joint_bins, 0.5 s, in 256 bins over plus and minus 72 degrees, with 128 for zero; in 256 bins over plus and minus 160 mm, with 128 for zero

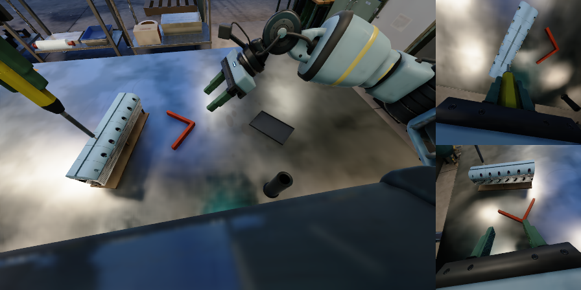R joints 115 40 -77 101 -70 59 -35, 531 -45 930, 1 72 -69, 100 -1 1, 60. L joints 150 51 -90 102 112 -107 54, 475 272 1059, 0 -1 -100, 0 -100 1, 30. Torso joints 327. Base. Camera 207 -11 1212, 51 -9 -85, -17 -99 0

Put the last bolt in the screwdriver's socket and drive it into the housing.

149 134 120 125 121 171 131 138 126 141 129 136 125 127 123 1 131 128 128 128
